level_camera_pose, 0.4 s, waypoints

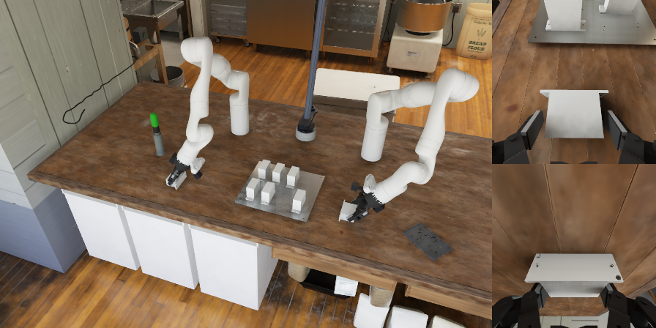R -348 1163 1377, -46 87 18, -36 0 -93, 65. L 382 1163 1148, -56 80 22, 36 0 93, 85. Camera 1190, -2 62 78, 100 3 0
R413791594454587518464500407065 L596791537444580522536500593085

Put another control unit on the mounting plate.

R413791594454587518464500407056 L596791537444580522536500593056
